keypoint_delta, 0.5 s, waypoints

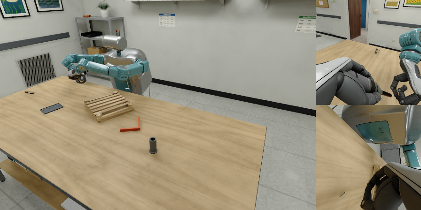R -689 650 1561, 7 83 -55, 98 5 20, 0, tips 17 40 106, 20 50 107, 7 45 63. L -667 550 1465, -9 73 68, 97 -8 22, 25, tips 20 -27 123, 23 -68 124, 6 -67 124. Base. Camera 761, -1 49 87, 100 2 0

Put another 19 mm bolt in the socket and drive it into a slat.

R500494506t501504498i500497497m500500500 L502488489485501496515499503t501469487i497516495m500515492
